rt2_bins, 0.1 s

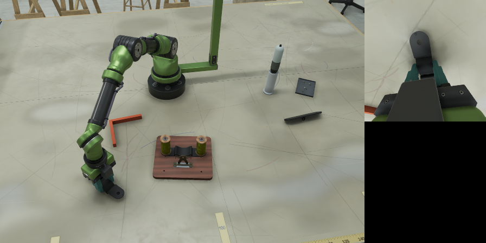R 483 -268 776, 0 0 -100, 70 -71 0, 39. Camera 1078 -95 1652, -69 11 -72, 15 99 0

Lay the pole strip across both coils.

0 128 128 131 128 128 128 176
